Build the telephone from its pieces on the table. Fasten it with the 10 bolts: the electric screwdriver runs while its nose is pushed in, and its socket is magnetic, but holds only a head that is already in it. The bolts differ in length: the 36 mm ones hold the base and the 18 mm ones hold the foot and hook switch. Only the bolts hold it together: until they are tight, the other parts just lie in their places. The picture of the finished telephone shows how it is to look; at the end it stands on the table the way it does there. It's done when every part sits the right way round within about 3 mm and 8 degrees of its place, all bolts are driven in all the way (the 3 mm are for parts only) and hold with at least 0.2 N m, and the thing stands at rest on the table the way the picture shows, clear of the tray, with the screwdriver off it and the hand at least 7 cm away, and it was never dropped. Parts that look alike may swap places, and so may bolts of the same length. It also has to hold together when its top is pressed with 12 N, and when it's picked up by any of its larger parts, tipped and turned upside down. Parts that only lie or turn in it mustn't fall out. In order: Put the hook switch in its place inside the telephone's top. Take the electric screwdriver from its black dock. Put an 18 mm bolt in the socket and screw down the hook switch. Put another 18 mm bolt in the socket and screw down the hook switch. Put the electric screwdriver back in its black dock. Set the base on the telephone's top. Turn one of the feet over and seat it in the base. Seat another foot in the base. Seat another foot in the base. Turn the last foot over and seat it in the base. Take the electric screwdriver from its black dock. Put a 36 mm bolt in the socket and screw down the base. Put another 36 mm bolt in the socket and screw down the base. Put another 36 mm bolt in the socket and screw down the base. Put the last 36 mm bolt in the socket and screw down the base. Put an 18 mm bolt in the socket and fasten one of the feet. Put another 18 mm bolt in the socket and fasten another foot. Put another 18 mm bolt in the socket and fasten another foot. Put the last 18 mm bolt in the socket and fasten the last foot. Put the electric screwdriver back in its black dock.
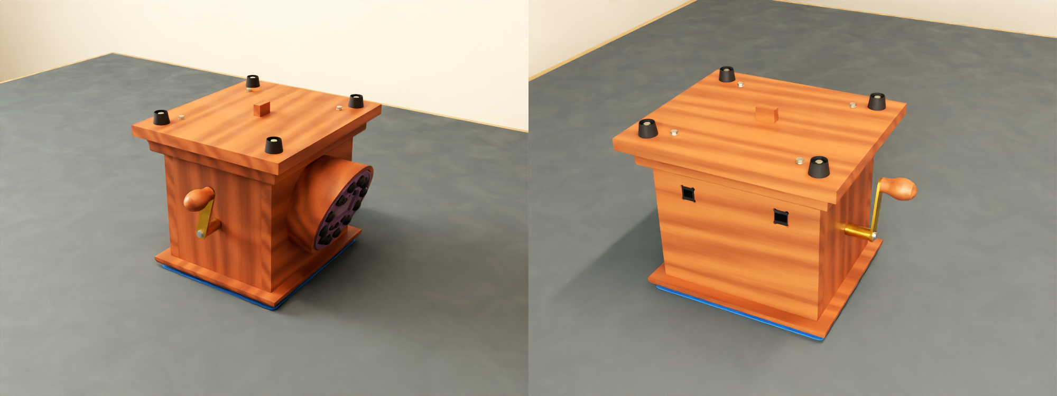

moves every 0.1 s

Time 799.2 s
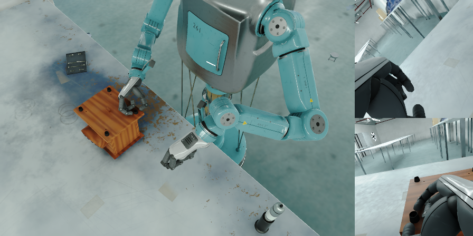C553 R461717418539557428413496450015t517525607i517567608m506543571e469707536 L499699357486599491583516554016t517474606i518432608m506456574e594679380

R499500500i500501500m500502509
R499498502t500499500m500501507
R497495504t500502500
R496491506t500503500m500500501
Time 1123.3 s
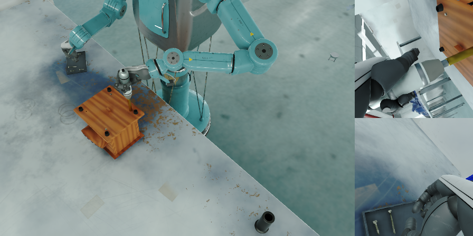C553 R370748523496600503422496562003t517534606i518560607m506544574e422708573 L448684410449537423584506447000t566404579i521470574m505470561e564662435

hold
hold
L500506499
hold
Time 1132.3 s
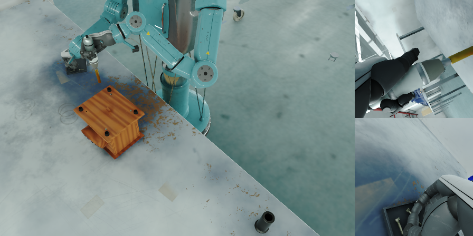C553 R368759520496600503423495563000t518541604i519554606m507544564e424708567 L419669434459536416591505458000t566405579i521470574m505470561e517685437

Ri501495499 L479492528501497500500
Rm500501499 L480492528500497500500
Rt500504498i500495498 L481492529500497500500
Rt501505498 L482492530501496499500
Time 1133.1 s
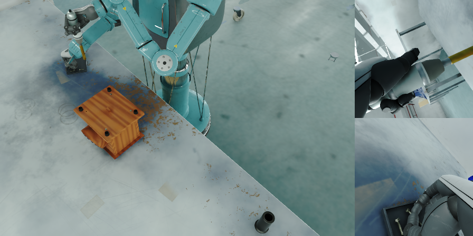C553 R368759520496600503423495563000t518541604i519554606m507545563e424708567 L404663457467536413594505466000t566405579i521470574m505470561e485685453

Rm500499503 L488495528501498500500
R501499501m500499504 L491498523501498500500
R501497501 L493500517500498500500e487493509
R500496500t500503499i500497499 L496502511e492492501
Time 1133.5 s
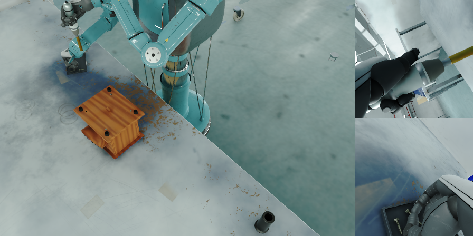C553 R368758520497600503423496563000t518541605i519554607m507544566e424708567 L399662469470536412595505470000t566405579i521470574m505470561e477682460

R500496500m500501500 L498503505e496493497
Rt501504498i501496498m500501499 L499504502
R500499500t501505498i501495497m500501498 L500502500501500500500
Ri501494497m500500498
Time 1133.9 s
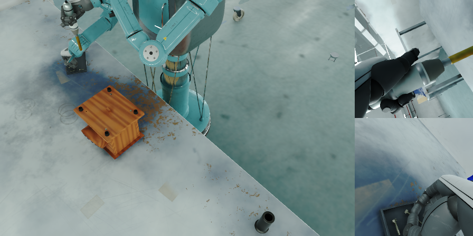C553 R368757520497600503423496563000t518541605i519554607m507545566e424708568 L398663470470536411595505470000t566405579i521470574m505470561e476681459

Rt500506497m500500498
Rm500500498 L500499500
hold
hold
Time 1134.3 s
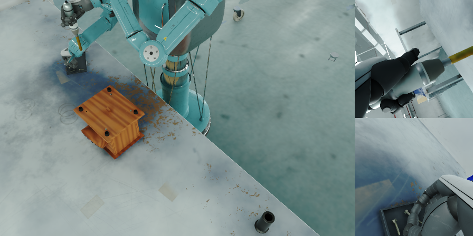C553 R368757520497600503423496563000t518541605i519554607m507545563e424708567 L398663470470536411595505470000t566405579i521470574m505470561e476681459

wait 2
Rt501505497
R500494500t501504498i501496497
R500486500t501503499i501497498
R500487500t500502499
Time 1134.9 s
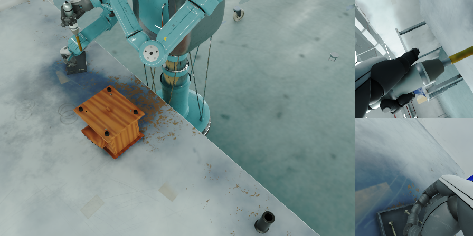C553 R368753520497600503423496563000t518541606i519554607m507545563e423708568 L398663470470536412595505470000t566405579i521470574m505470561e476681459

R500494500
Rt500501499i500498498m500500501
Ri500498499m500500502
hold
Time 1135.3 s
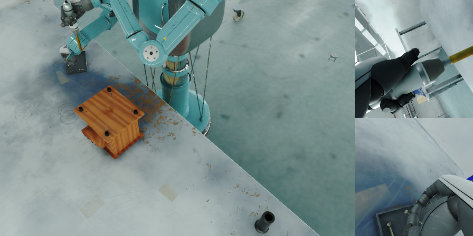C553 R368753520497600503423496563000t518541605i519554607m507545564e423708568 L398663470470536412595505470000t566405579i521470574m505470561e476681459

Rt500501500m500500502
Ri500499499m500499502
hold
Rm500500502
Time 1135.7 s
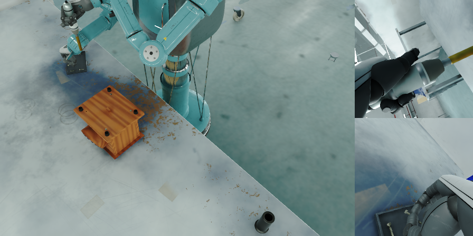C553 R368753520497600503423496563000t518541606i519554607m507544566e423708568 L398663470470536412595505470000t566405579i521470574m505470561e476681459

hold
hold
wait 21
R500499500
R499496500
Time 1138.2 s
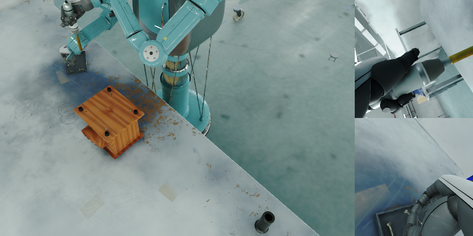C553 R368753520497600503423496563000t518541606i519554607m507544567e423708568 L398663470470536412595505470000t566405579i521470574m505470561e476681459

R499491499499499501500
R498487497498497504500
R497485495498495508500
R495487493497492511500
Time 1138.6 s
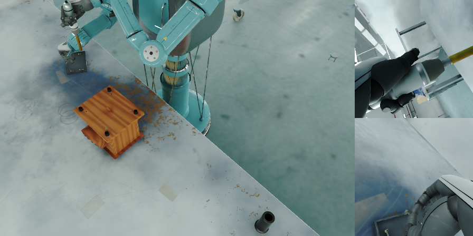C553 R367747518489599500420491559000t518541606i519554607m507544567e423708569 L398663470470536412595505470000t566405579i521470574m505470561e476681459

R494491492496490512500
R494493490495489513500
R494493489494488514500
R496493488493488513500
